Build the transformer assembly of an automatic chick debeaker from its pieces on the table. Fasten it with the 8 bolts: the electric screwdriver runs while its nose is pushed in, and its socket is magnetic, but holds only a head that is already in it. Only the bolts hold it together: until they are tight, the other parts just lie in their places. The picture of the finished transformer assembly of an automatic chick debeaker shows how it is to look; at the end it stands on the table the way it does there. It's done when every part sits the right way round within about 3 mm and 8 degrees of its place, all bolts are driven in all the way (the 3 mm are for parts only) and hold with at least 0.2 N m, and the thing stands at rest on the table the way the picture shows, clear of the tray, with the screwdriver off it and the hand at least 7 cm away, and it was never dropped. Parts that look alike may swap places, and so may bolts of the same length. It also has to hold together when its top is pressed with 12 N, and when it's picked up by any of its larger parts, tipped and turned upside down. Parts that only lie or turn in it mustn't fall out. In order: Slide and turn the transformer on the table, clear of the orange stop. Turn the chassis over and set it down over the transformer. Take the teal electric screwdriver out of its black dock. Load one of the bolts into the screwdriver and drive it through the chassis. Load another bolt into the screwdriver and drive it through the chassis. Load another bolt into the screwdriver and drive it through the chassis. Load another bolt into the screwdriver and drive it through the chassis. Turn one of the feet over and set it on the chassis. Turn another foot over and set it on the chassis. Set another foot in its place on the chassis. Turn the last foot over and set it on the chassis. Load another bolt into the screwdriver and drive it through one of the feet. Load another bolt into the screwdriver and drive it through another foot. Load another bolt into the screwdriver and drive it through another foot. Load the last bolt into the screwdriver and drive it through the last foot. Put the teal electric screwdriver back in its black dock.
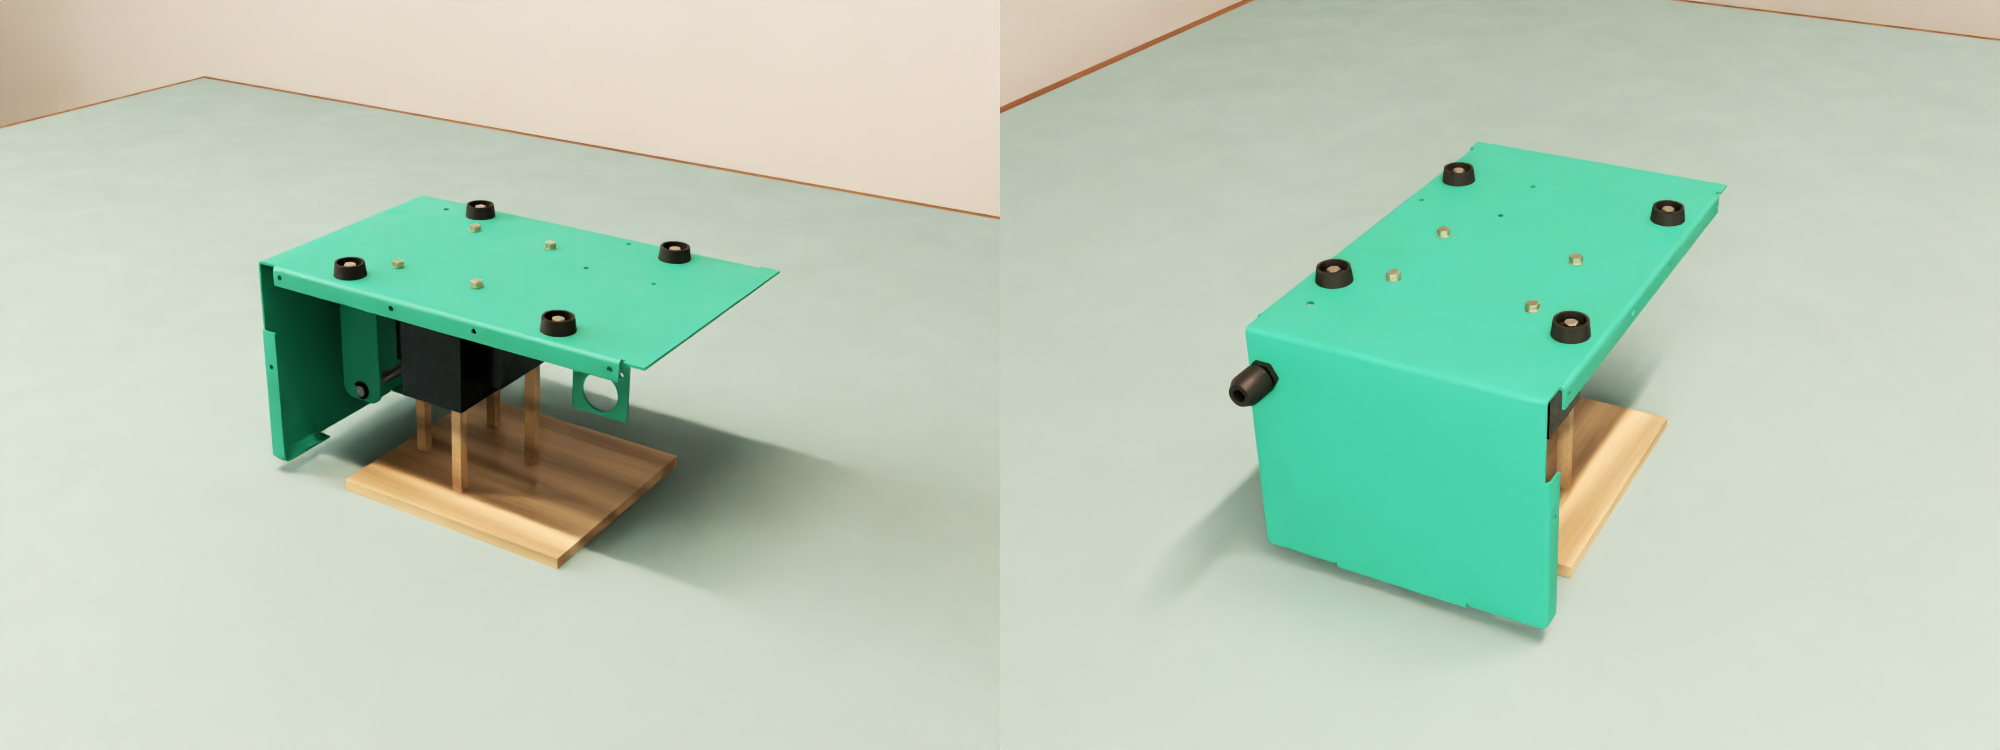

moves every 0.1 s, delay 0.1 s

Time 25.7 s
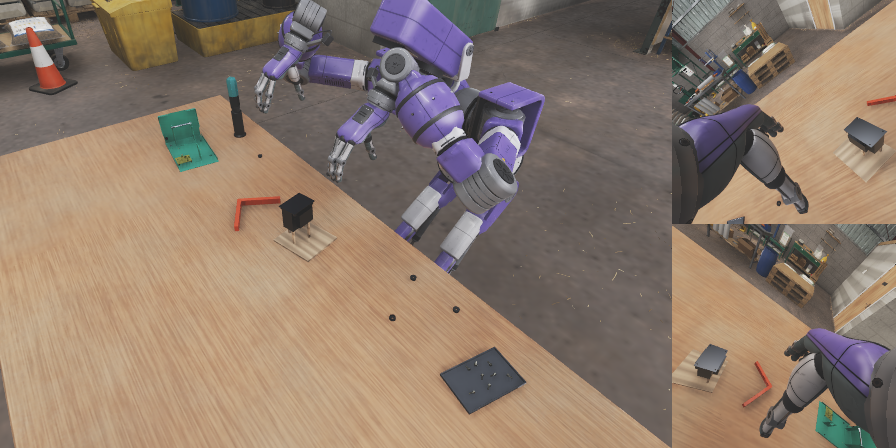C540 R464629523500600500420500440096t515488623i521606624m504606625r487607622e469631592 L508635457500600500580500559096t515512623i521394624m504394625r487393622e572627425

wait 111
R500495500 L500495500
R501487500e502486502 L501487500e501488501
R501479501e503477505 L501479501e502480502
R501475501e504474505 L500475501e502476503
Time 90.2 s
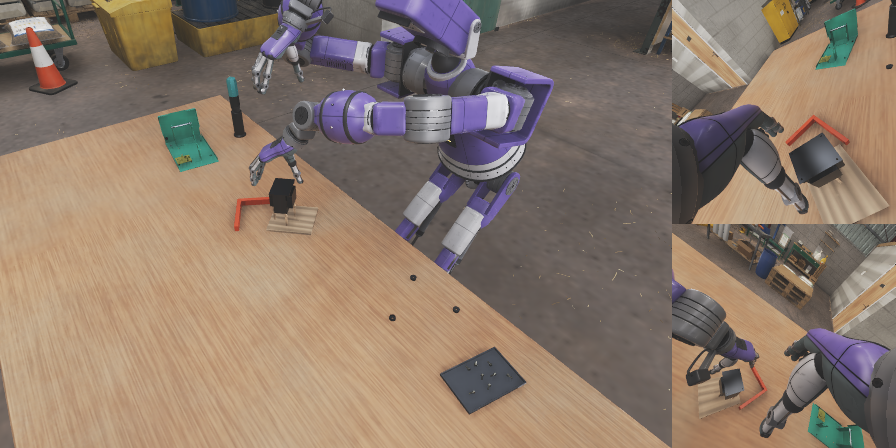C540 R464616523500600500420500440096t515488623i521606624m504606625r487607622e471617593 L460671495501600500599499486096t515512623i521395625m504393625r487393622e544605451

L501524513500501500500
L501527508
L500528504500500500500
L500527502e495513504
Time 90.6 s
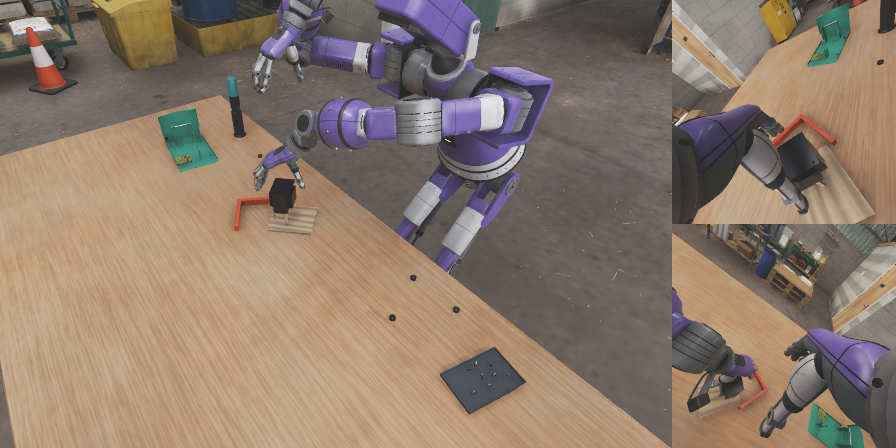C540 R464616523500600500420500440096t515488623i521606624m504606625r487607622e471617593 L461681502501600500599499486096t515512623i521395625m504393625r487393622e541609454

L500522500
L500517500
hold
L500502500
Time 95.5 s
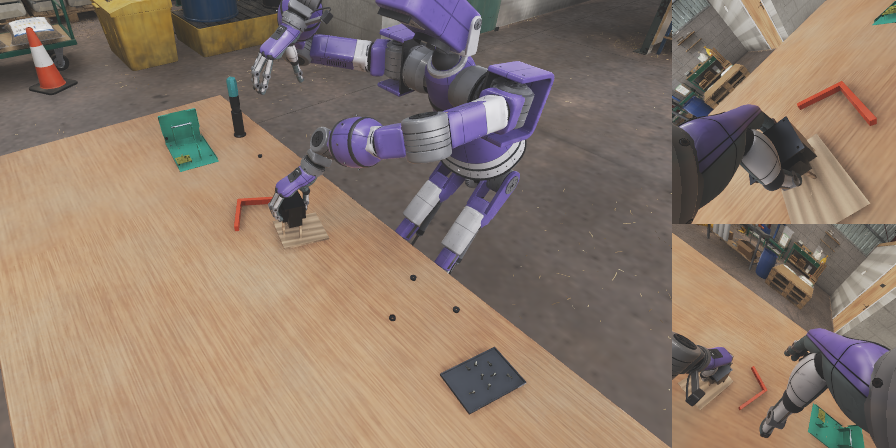C540 R464616523500600500420500440096t515488623i521606624m504606625r487607622e471616594 L469690485502600501594498534060t518487625i520411628m504413626r487413622e546613447

Re499503498 L504493488500482500500r500504500e497498503
L505494487500481500500t501459487e497497503
L506494488500482500500r500503500
L506493488499482501500r500506500e497498504
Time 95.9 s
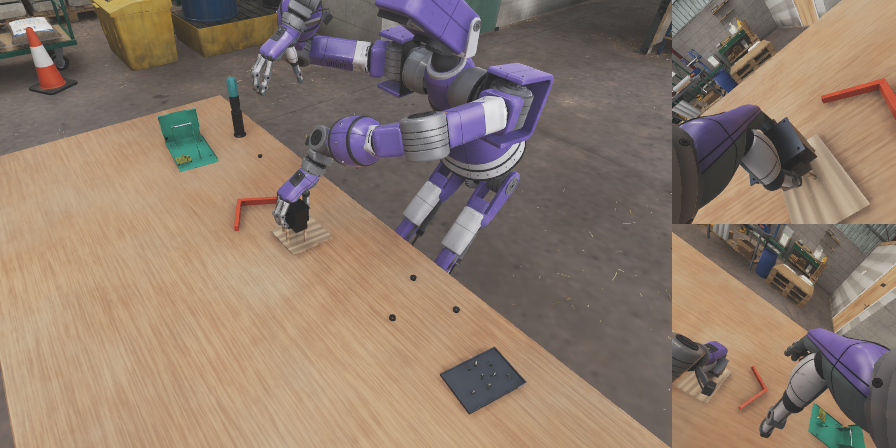C540 R464616523500600500420500440096t515488623i521606624m504606625r487607622e471617594 L471690480502600501581498558060t517487625i520411628m504413626r487413622e545613448

Re500500500 L506494488499481501500r500505500e496498505
L506494489499481500500
L507495489499482500500r501504500
L508495489499482500500r501506499e496500504
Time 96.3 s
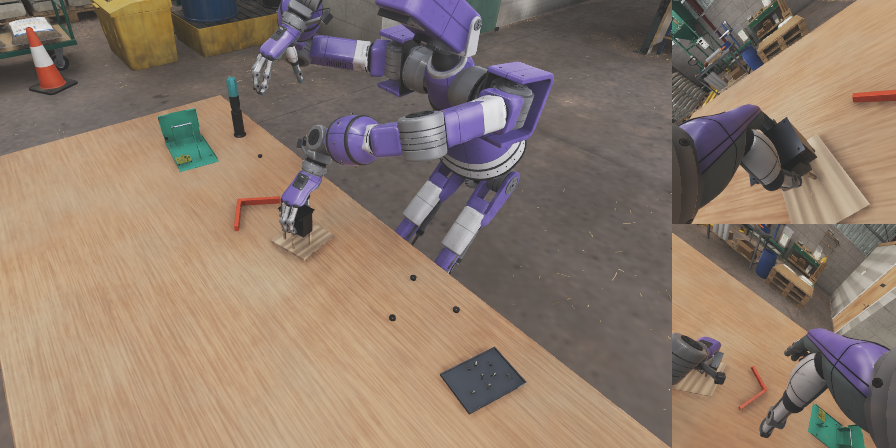C540 R464616523500600500420500440096t515488623i521606624m504606625r487607622e471617594 L473690475501600501562498579060t517487625i520411628m504413626r487413622e544614449

L507495490499482500500
L507494490499481500500e496500504
Re501498502 L507494489499482501500r500505500e497500504
L507496490499484501500t504458487e497501504
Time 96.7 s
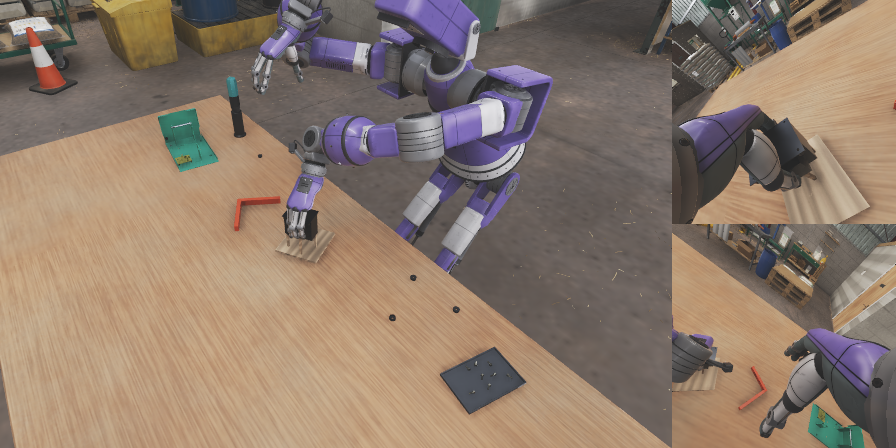C540 R464617523500600500420500440096t515488623i521606624m504606625r487607622e471618593 L476690470501600502538498592060t516488625i520411628m504413626r488413621e543615450

L505500492499487501500t503458487r500504500
L504502497499493500500
L502499500499497499500r500505500
L502498501r500506500
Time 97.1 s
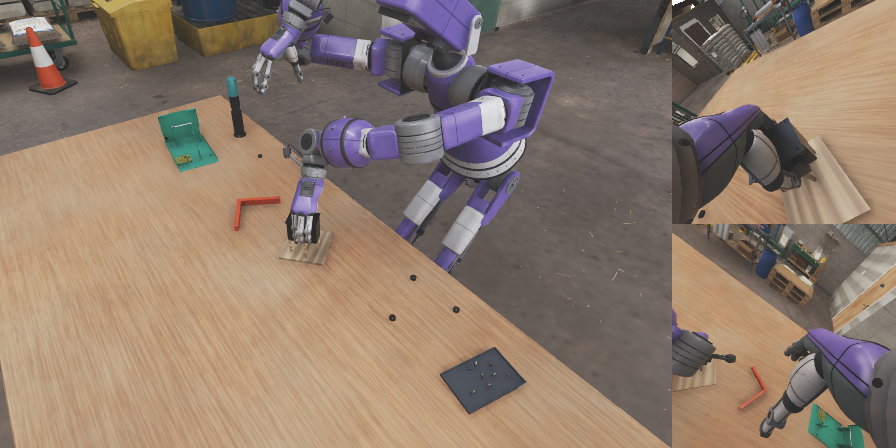C540 R464616523500600500420500440096t515488623i521606624m504606625r487607622e471616594 L477691467500600503524497597060t516488625i520411628m504413626r488413622e542616451

hold
hold
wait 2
L502504501t503468493i500511501m500513498r500505500
Lt501489499i500504500m500504499r500502500
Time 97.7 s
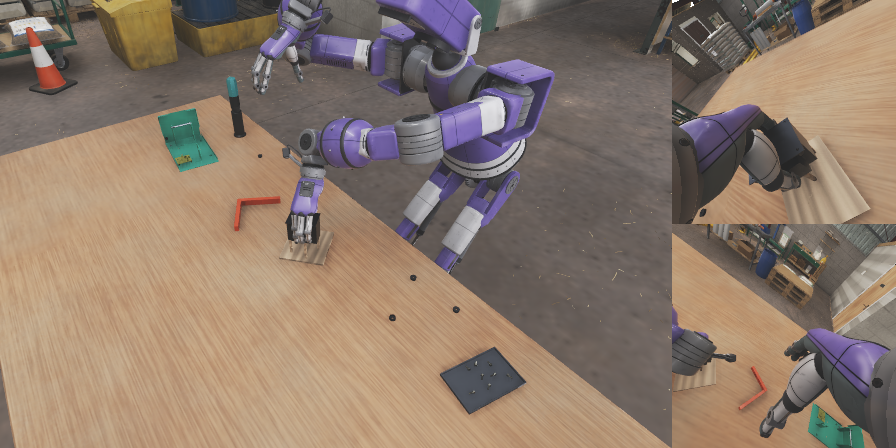C540 R464616523500600500420500440096t515488623i521606624m504606625r487607622e471616594 L477691467501600503523497597061t515488625i520411628m504413626r488413622e542616451

L502503502t500501500i500499500m500499500r500499500
Lt500501500i500499500m500499500r500498500
L502503502498501500500t500501500i500499500m500499500
L502503502499503500500t500501500i499500500m500498500r500498500
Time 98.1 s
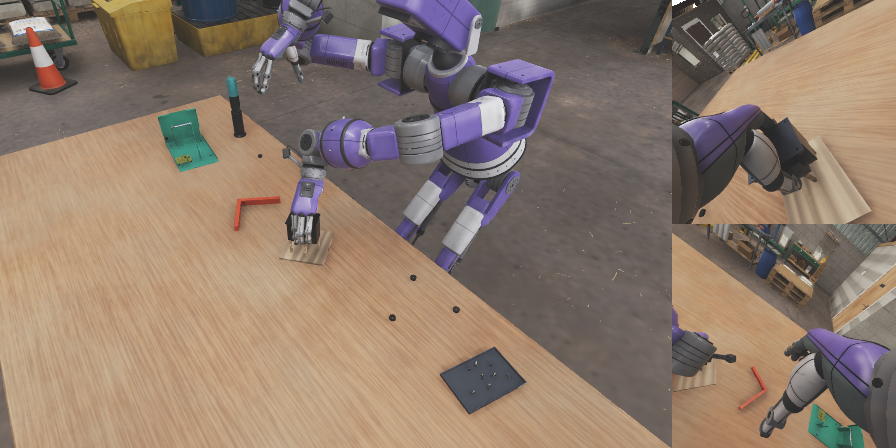C540 R464616523500600500420500440096t515488623i521606624m504606625r487607622e471616594 L477691467500600502523498597066t516491625i521408628m504411626r488411622e542617451

L501503502499506500500t500507499i500496499m500492500r500492500
L501502502500508499500t500518499i500490498m500487500r500487500
L501502501500508499500t500510500i501488497m500495500r500494500
L501501500500507500500t500509500i501488496m500494499r500494500
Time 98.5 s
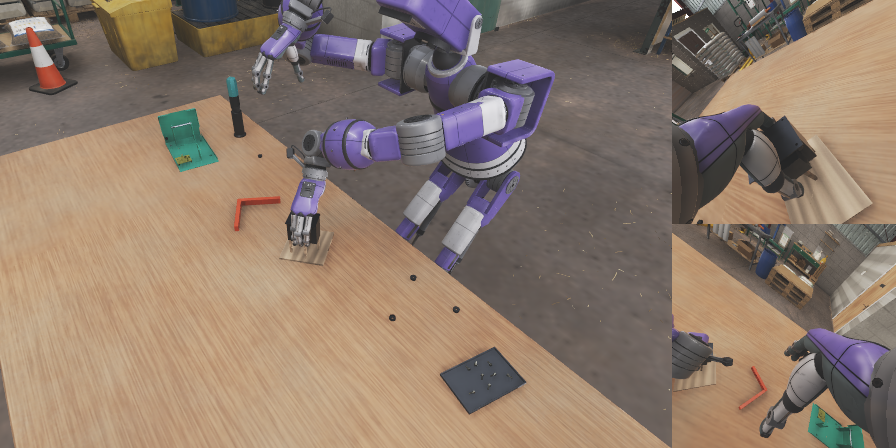C540 R464616523500600500420500440096t515488623i521606624m504606625r487607622e471616594 L477691467500600501531499595086t516502624i521400626m504402626r487401622e543616450

L501501501500506500500t500507499i500494498m500493499r500493500
L500501501500505500500t500509499i500499500
L500501500500503500500
L500500500500502500500
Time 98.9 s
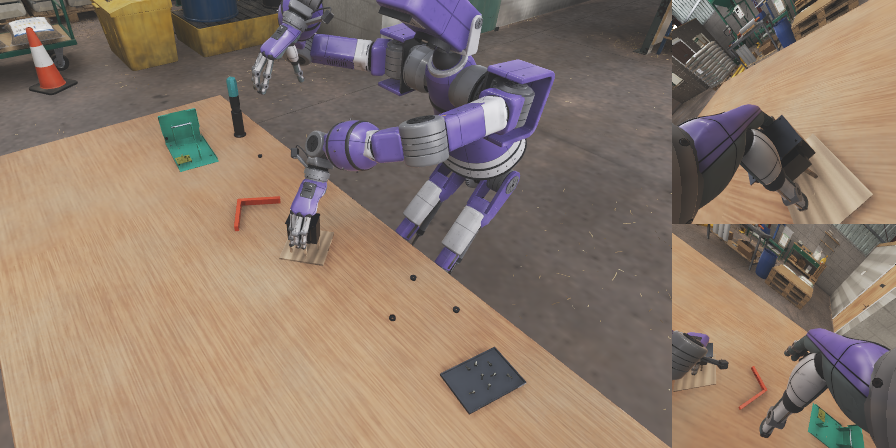C540 R464616523500600500420500440096t515488623i521606624m504606625r487607622e471616594 L478692467500600501539499592096t515512623i521393624m504395625r487394622e544616448

L500500500
hold
hold
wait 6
L500493500
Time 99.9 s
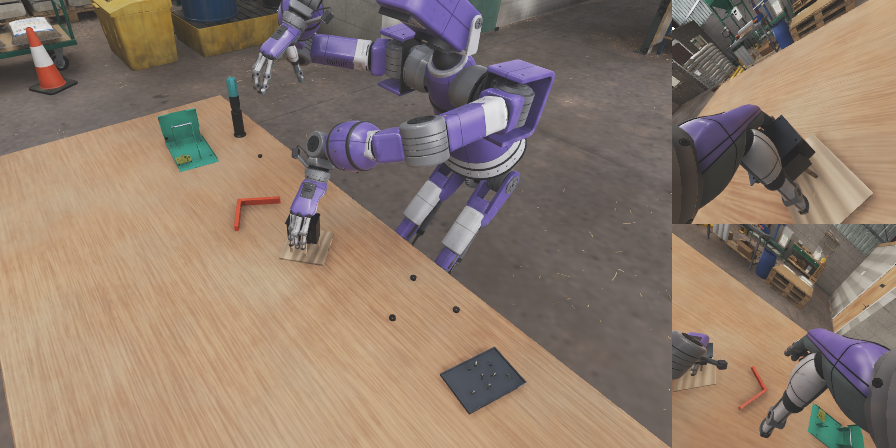C540 R464616523500600500420500440096t515488623i521606624m504606625r487607622e471616594 L478692467500600501540499592096t516513623i521394624m504394625r487394622e545616448

L500483499
L500473499e504481498
L501465499
L501459500
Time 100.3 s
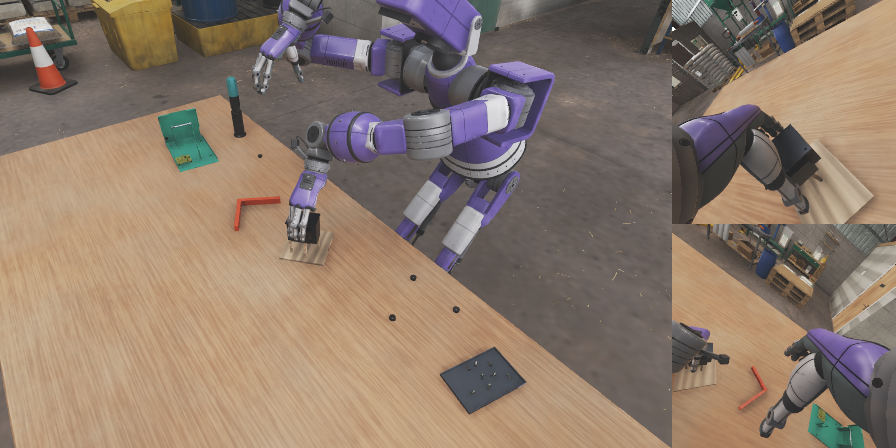C540 R464616523500600500420500440096t515488623i521606624m504606625r487607622e471616594 L478683467500600501540499592096t516513623i521394624m504394625r487394622e546612447

L501455499
L501454499e507474500
L501453499
L500454499
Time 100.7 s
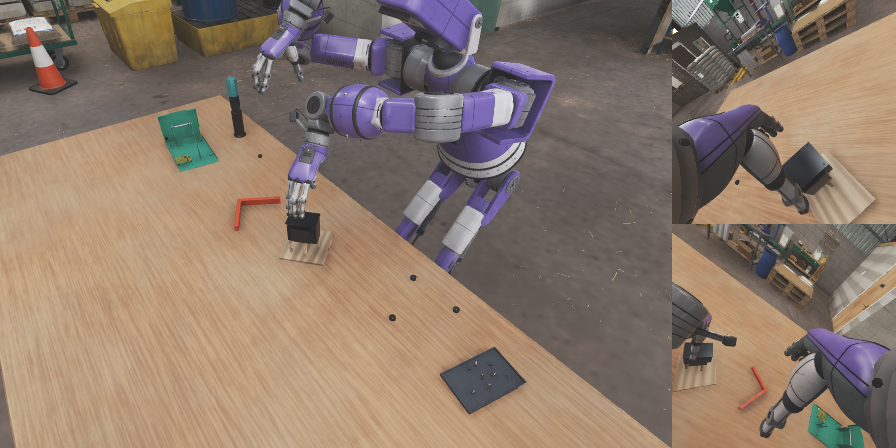C540 R464616523500600499420500440096t515488623i521606624m504606625r487607622e471616594 L478663466500600501540499592096t516513623i521394624m504394625r487394622e549601446

L500456500
L500468500e504483505
L500487500
hold
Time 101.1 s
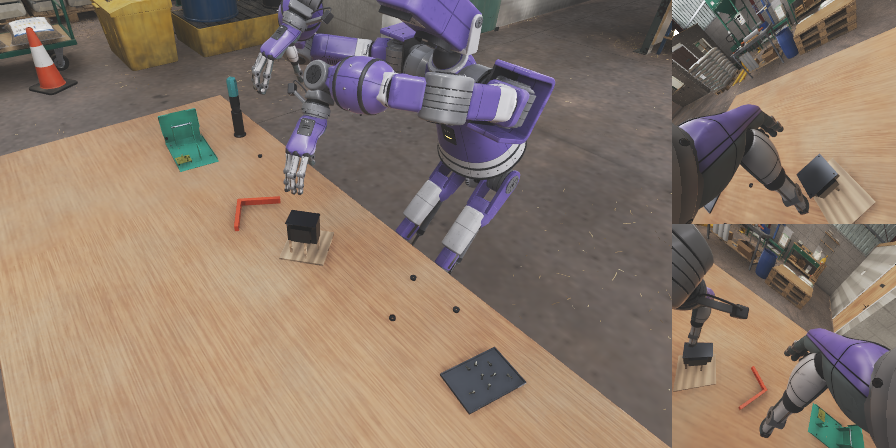C540 R464616523500600500420500440096t515488623i521606624m504606625r487607622e471616594 L478648466500600501540499592096t516513623i521394624m504394625r487394622e552592447

hold
hold
hold
L500500500
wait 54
B500498500
B500496500
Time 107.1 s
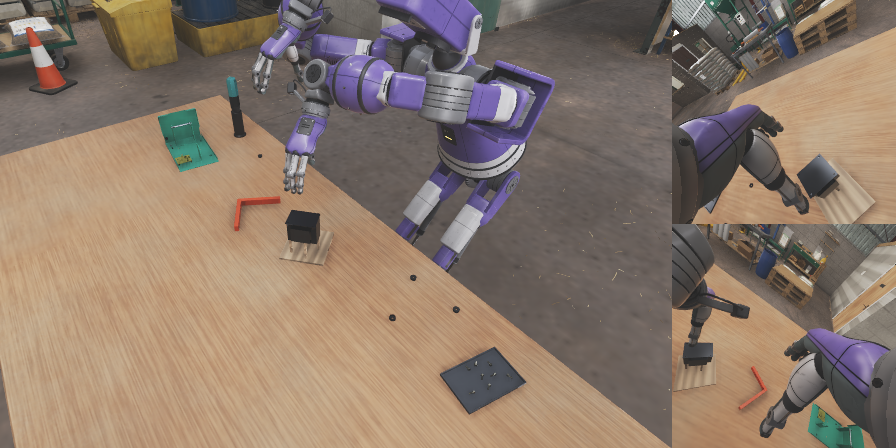C540 R464616523500600500420500440096t515488623i521606624m504606625r487607622e471616594 L478648466500600501540499592096t516513623i521394624m504394625r487394622e552592448

B501495500
B501493500
B501491501
B501489501
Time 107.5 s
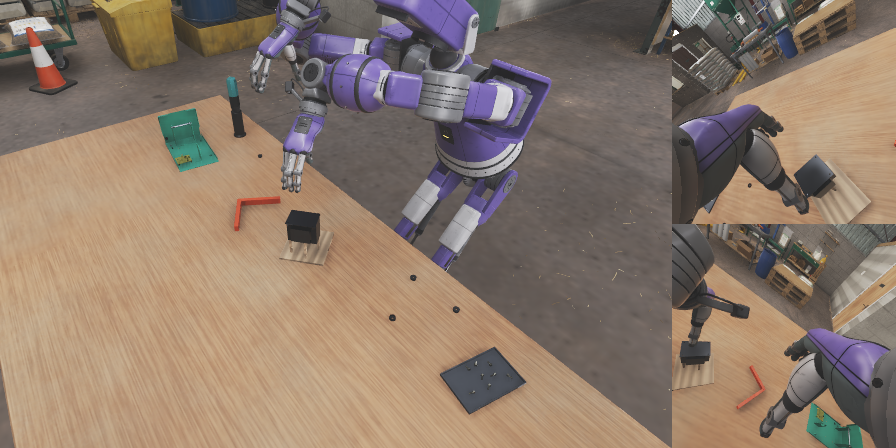C540 R462616525500600500420500440096t515488623i521606624m504606625r487607622e470616596 L476648468500600501540499592096t516513623i521394624m504394625r487394622e550592449

B501488500
B501486500
B501484500
B502483500
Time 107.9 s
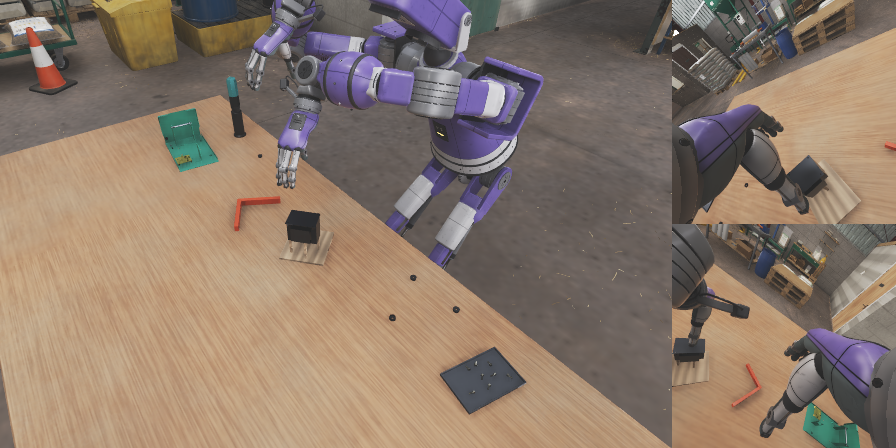C540 R459616529500600500420500440096t515488623i521606624m504606625r487607622e466616600 L473648472500600501540499592096t516513623i521394624m504394625r487394622e547592453

B502481500
B502480500
B502478500
B503477501
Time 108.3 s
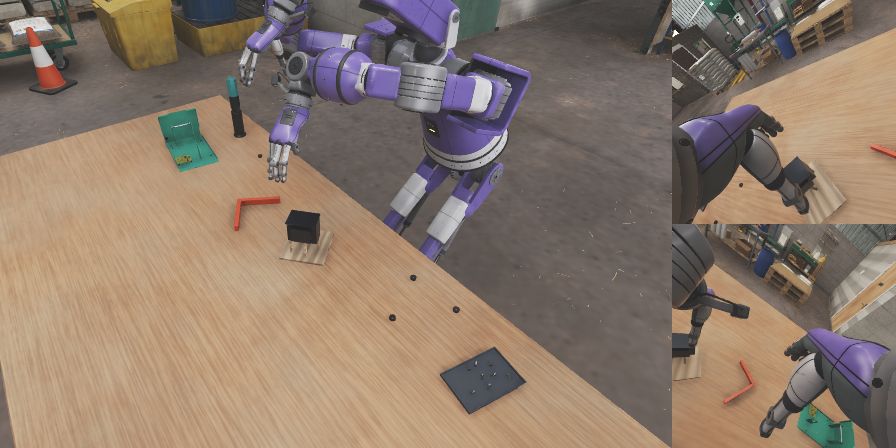C540 R453616536500600500420500440096t515488623i521606624m504606625r487607622e461616606 L467648479500600501540499592096t516513623i521394624m504394625r487394622e541592459

B503476501
B503474500
B502473500
B502471500
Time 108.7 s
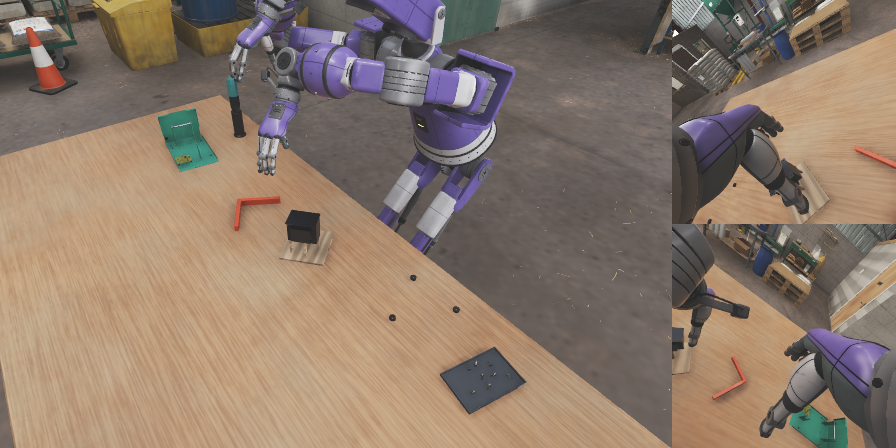C540 R445616543500600500420500440096t515488623i521606624m504606625r487607622e453616613 L460648487500600501540499592096t516513623i521394624m504394625r487394622e534592467

B503470500
B503469501
B503468501
B504467500
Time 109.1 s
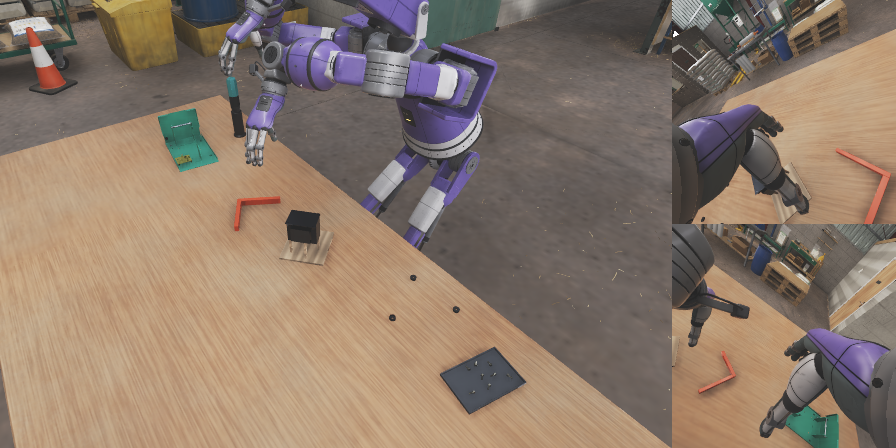C540 R436616553500600500420500440096t515488623i521606624m504606625r487607622e445616623 L451648497500600501540499592096t516513623i521394624m504394625r487394622e525592477

B504466500
B504465501
B503463501
B503463500
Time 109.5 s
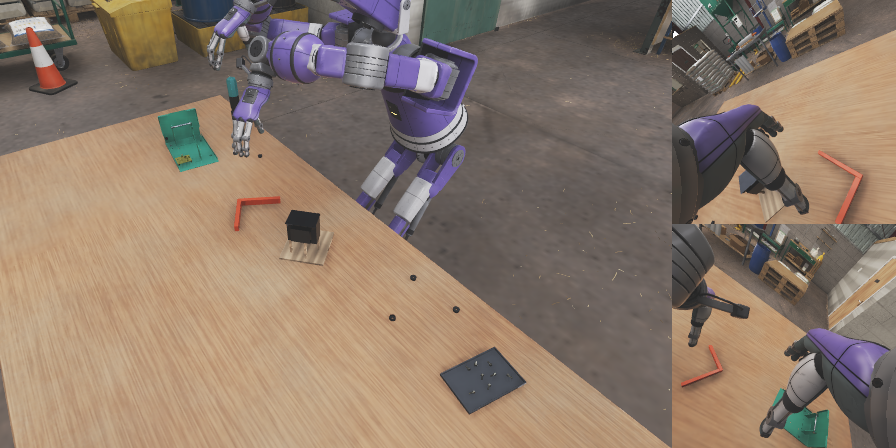C540 R426616564500600500420500440096t515488623i521606624m504606625r487607622e434616634 L441648508500600501540499592096t516513623i521394624m504394625r487394622e515592488

B504462500
B504462501
B504462501
B504461500
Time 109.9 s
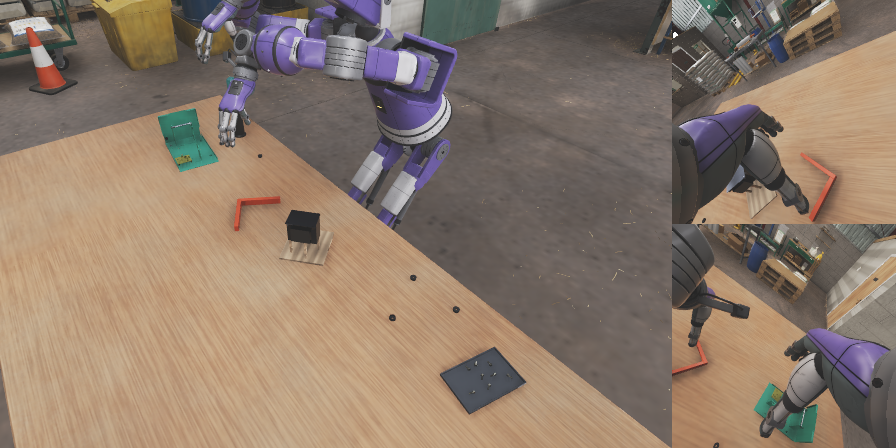C540 R415616577500600500420500440096t515488623i521606624m504606625r487607622e423616646 L429648520500600501539499592096t516513623i521394624m504394625r487394622e504592500

B504460500
B504460501
B504460501
B504460500
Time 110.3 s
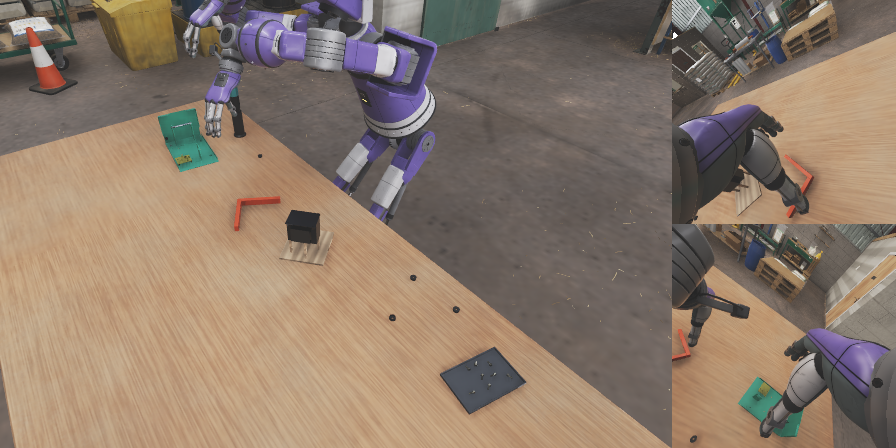C540 R403616590500600500420500440096t515488623i521606624m504606625r487607622e411616659 L417648533500600501539499592096t516513623i521394624m504394625r487394622e493592513

B504459500
B504459501
B504459501
B504460500
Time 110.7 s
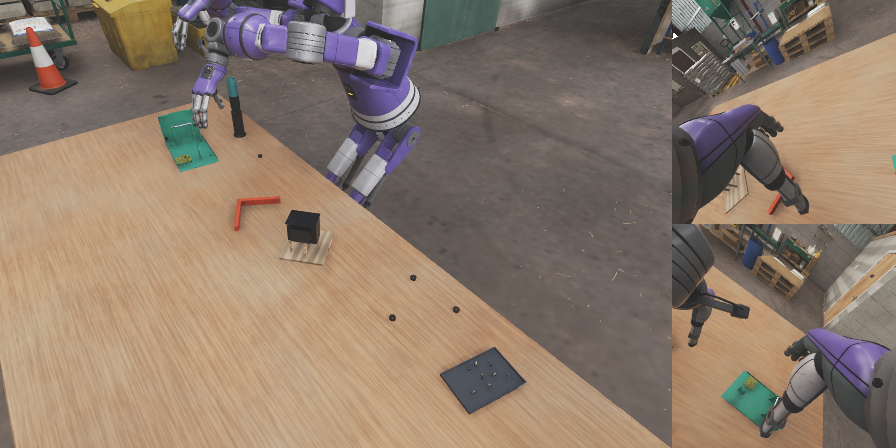C540 R391616603500600500420500440096t515488623i521606624m504606625r487607622e399616672 L405648546500600501539499592096t516513623i521394624m504394625r487394622e481592526

B504460500
B504460501
B504460501
B504460500
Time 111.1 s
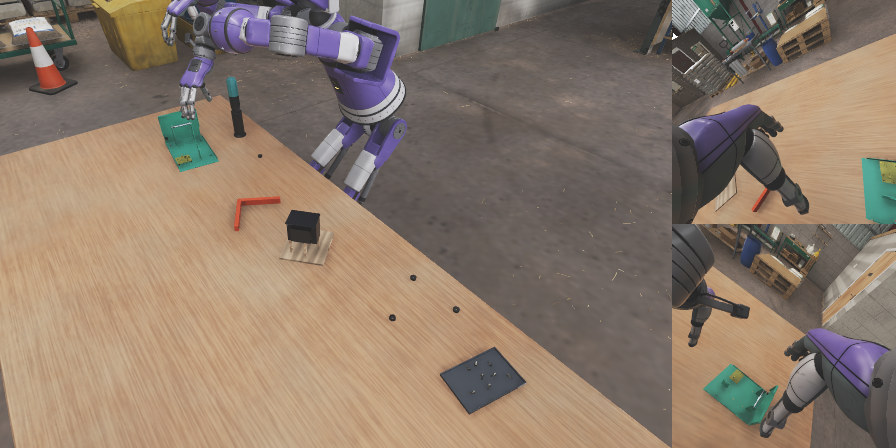C540 R379616615500600500420500439096t515488623i521606624m504606625r487607622e387616685 L394648559500600501539499592096t516513623i521394624m504394625r487394622e469592539

B504461500
B504462501
B504463501
B504463500
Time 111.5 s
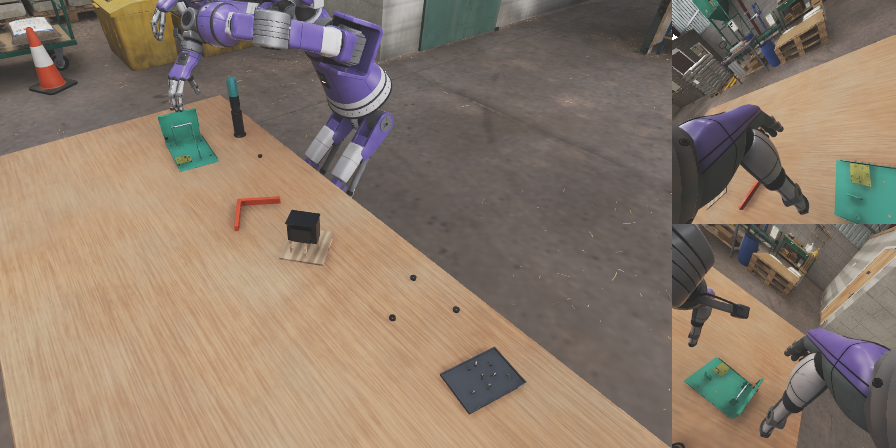C540 R367616628500600500421500439096t515488623i521606624m504606625r487607622e375616698 L382648571500600501539499592096t516513623i521394624m504394625r487394622e457592552

B504463500
B503464501
B503465501
B503466500
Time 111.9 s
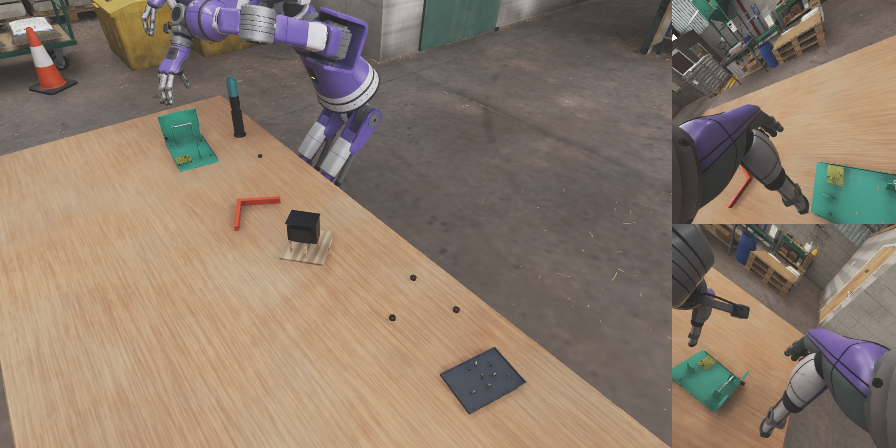C540 R356616640500600500421500439096t515488623i521606624m504606625r487607622e364616709 L371648583500600501539499592096t516513623i521394624m504394625r487394622e446592564

B504468500
B504469501
B503469501
B502471500
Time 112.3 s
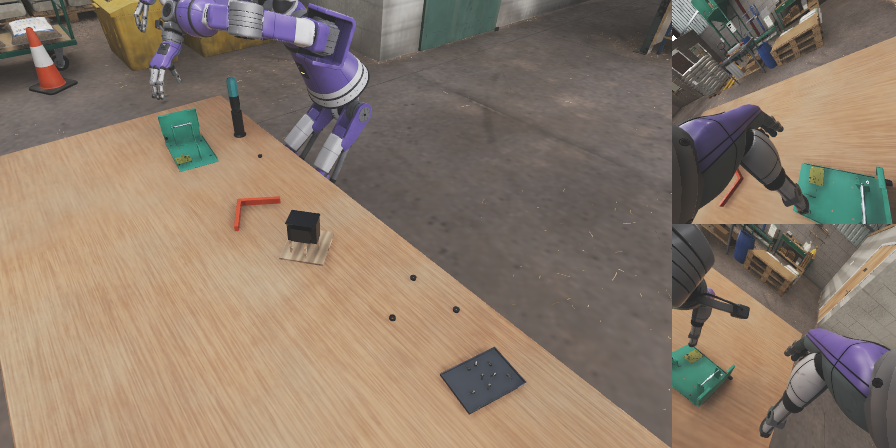C540 R346616650500600500421500439096t515488623i521606624m504606625r487607622e354616720 L361648593500600501538499592096t516513623i521394624m504394625r487394622e436592574

B503472500
B503474500
B503474500
B502475500
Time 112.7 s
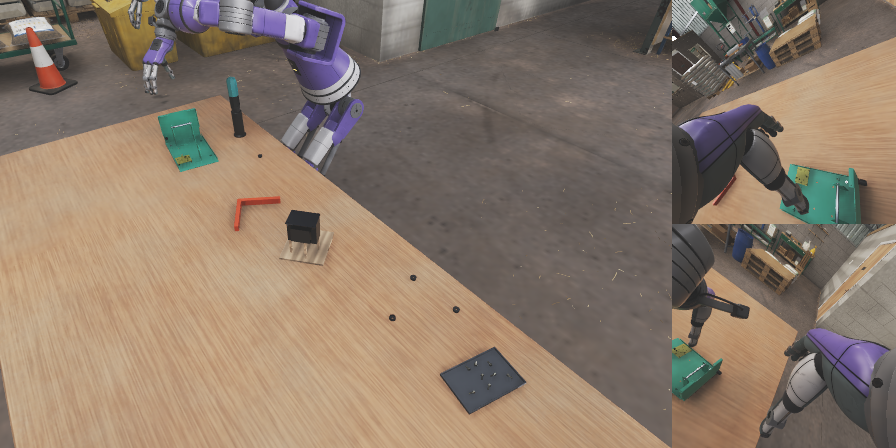C540 R338616658500600500421500439096t515488623i521606624m504606625r487607622e345616728 L353648602500600501539499592096t516513623i521394624m504394625r487394622e428592583

B502477501
B502479501
B502481500
B502483500
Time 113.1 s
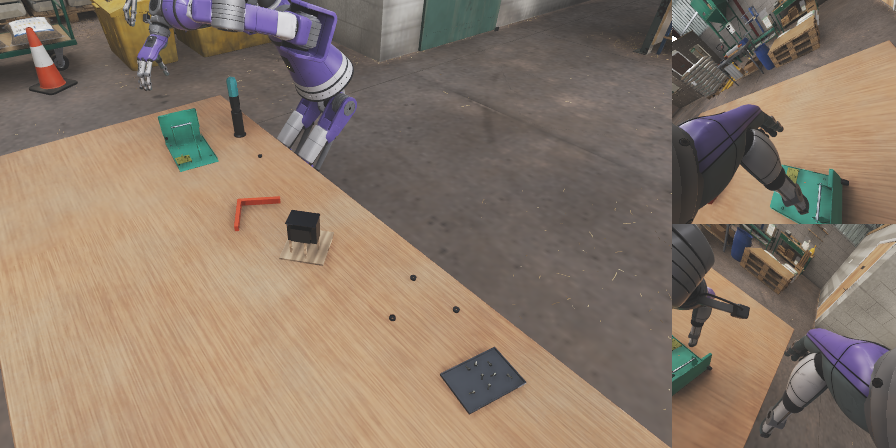C540 R332616666500600500421500439096t515488623i521606624m504606625r487607622e338616736 L347648609500600501538499592096t516513623i521394624m504394625r487394622e421592591

B502483500
B501485500
B501487500
B501489500
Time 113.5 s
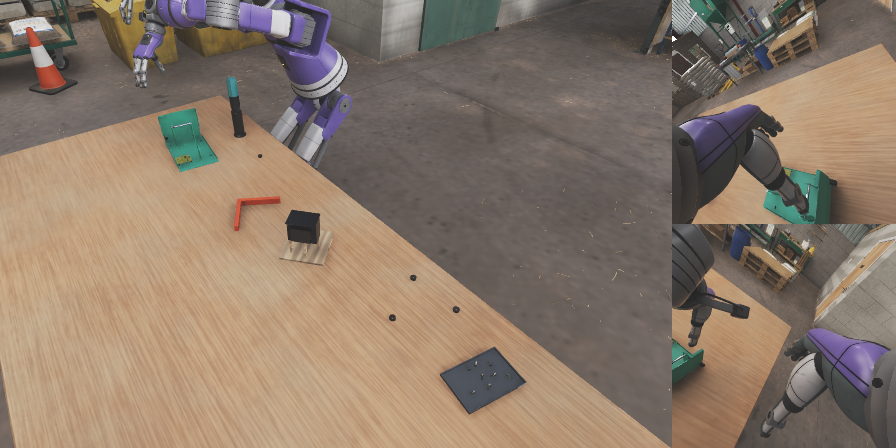C540 R327616671500600500421500439096t515488623i521606624m504606625r487607622e333616741 L342648614500600501538499592096t516513623i521394624m504394625r487394622e416592596

B501490500
B501492500
B501494501
B501495500
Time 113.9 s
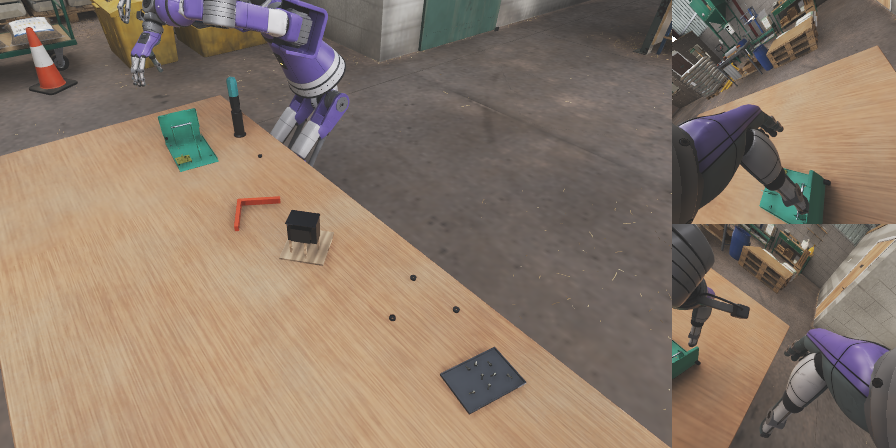C540 R324616674500600500421500439096t515488623i521606624m504606625r487607622e330616744 L339648617500600501538499592096t516513623i521394624m504394625r487394622e413592600

hold
hold
hold
hold
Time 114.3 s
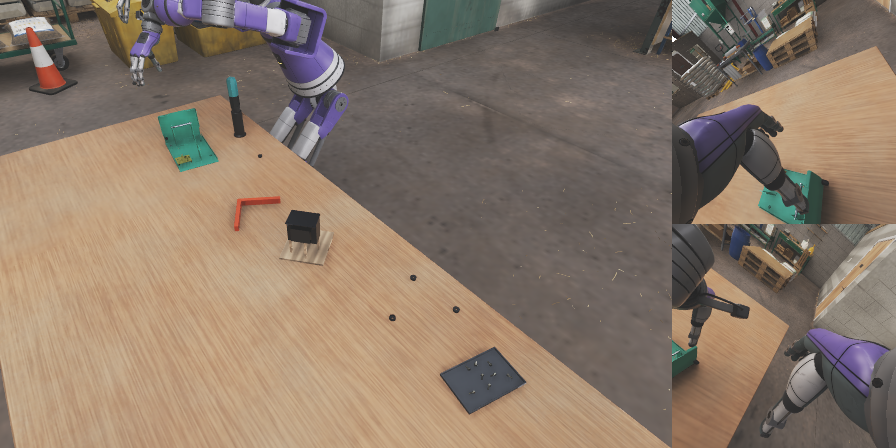C540 R323616674500600500421500439096t515488623i521606624m504606625r487607622e329616745 L338648618500600501538499592096t516513623i521394624m504394625r487394622e412592600

hold
hold
hold
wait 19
L504500499500503500500t499498500i500501500m500501500r500501500
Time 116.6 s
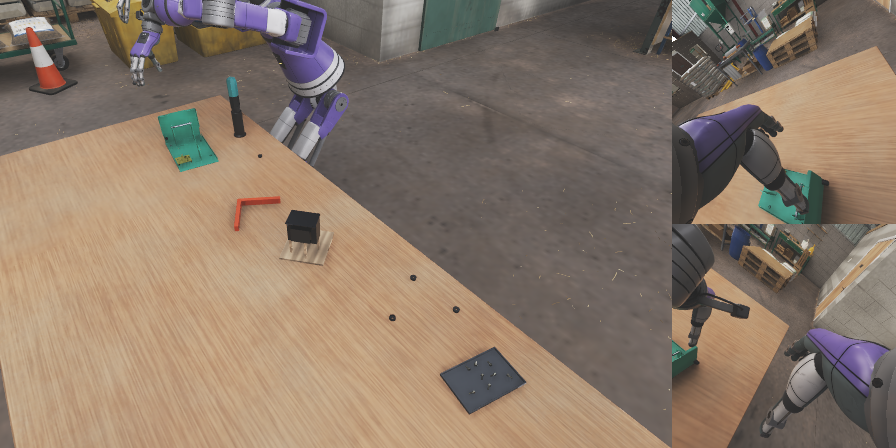C540 R323616674500600500421500439096t515488623i521606624m504606625r487607622e329616745 L339648618500600501538499592096t516513623i521394624m504394625r487394622e412592600

L515499497500512500500
L526498496500520500500t500498501i500502501m500502501r500501500
L531498495500524501500
L531498495500524501500t500498501i500502501m500502500r500502500
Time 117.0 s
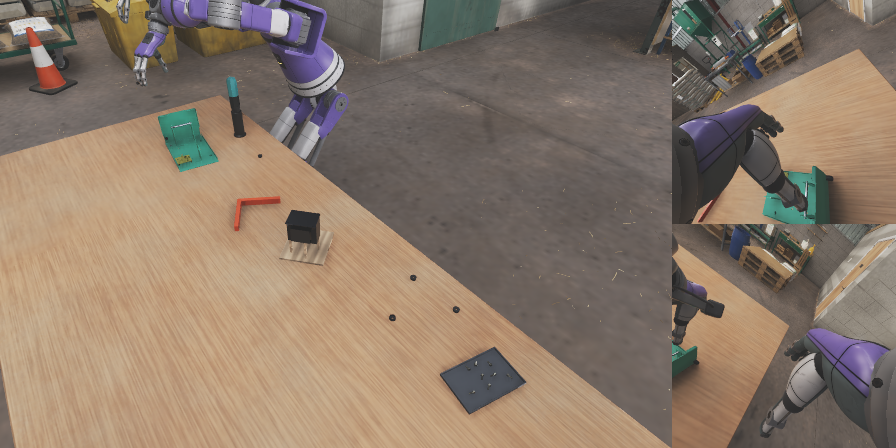C540 R323616674500600500421500439096t515488623i521606624m504606625r487607622e329616745 L345647617500600501553499585096t515511623i521395624m504395625r487395622e420592594

L531498495500523500500e543502477
L530502495500523499500i500502501
L525515496500519499500m500501500
L519527497500514500500
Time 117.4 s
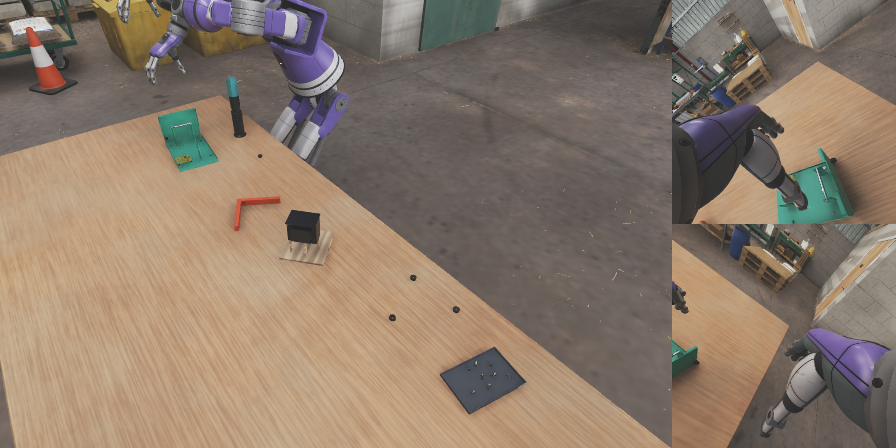C540 R323616674500600500421500439096t515488623i521606624m504606625r487607622e329616745 L358647614500600500580500560096t515509624i521397625m504397625r488397622e439594583

L510535499500508500500
L503537500e499517496
L500538501
L500536500
